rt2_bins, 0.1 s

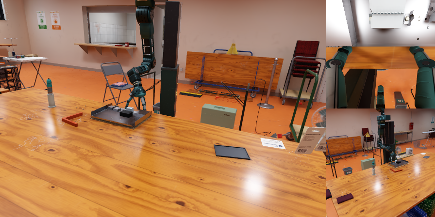R 66 207 16, 0 -2 -100, 70 -72 1, 148, tips 0 -82 153, 72 42 153, -73 42 152. Base. Camera -261 1491 494, 11 -94 -34, -99 -14 5

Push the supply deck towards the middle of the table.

0 130 131 127 128 128 128 0 128 128 128 128 128 128 128 128 128 128 128 128
